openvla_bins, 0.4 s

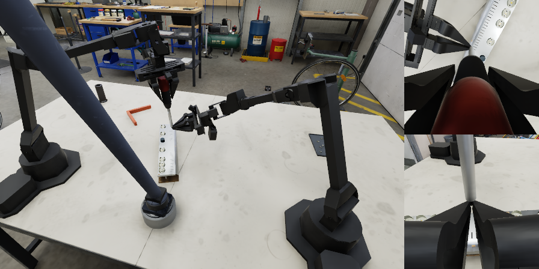R -101 -26 769, -93 36 11, -14 -60 79, 1. L -121 -127 687, 6 78 62, -87 35 -35, 34. Camera 571, 1 -80 -60

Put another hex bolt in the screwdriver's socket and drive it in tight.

128 128 128 128 128 128 0 128 128 128 128 128 128 93
